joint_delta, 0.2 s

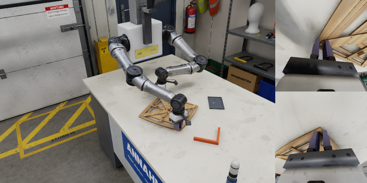R joints 77 12 -91 38 -95 78 -158, 702 -174 26, 0 0 -100, 7 -100 0, 14. L joints 63 11 -90 110 64 -94 147, 356 -49 27, 0 0 -100, 76 -65 0, 14. Torso joints 260. Base. Camera 1524 -851 896, -77 40 -51, 49 87 -6

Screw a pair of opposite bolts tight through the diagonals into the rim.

R499500503500498501662492 L476500522501481480630486 B500500500
